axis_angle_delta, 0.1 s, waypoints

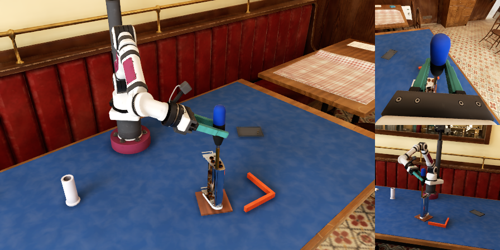R 377 -360 315, 85 28 -44, 31 -95 0, 34. Camera 354 -1134 804, -8 85 -52, 100 9 0

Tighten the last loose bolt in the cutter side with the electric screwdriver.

position: -0.1 0.0 0.1; rotation: 0.08 -0.99 0.08 0.1; gripper: 0.0
